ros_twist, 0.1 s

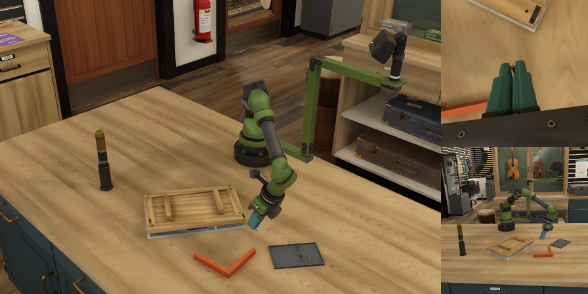R 374 326 62, 10 -38 -92, -99 -3 -9, 6. Camera 1329 1145 1051, -61 -61 -50, -71 70 0

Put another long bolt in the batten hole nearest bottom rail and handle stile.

twist: {linear: {x: 0.008, y: -0.082, z: 0.024}, angular: {x: -0.43, y: -0.03, z: 0.57}}
gripper: {position: 0.000}
